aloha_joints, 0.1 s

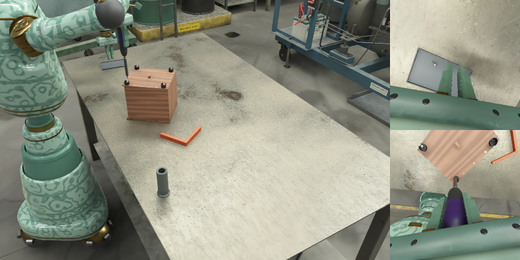R joints 120 42 -101 118 142 -105 87, 392 -158 1134, 0 0 -100, 34 -94 0, 30. L joints 28 39 -15 82 91 -118 -39, 460 383 833, -2 -17 -98, -100 -7 3, 11. Torso joints 368. Base. Camera 7 -1523 1711, 37 71 -59, 88 -47 -1
[0.484, 0.683, -0.270, 1.427, 1.596, -2.055, -0.676, 0.10, 2.099, 0.727, -1.755, 2.063, 2.479, -1.832, 1.524, 0.27, 0.368, 0.000, 0.000, 0.000]

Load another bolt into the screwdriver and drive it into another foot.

[0.470, 0.695, -0.294, 1.410, 1.456, -1.996, -0.983, 0.09, 2.101, 0.727, -1.755, 2.062, 2.481, -1.833, 1.524, 0.00, 0.368, 0.000, 0.000, 0.000]
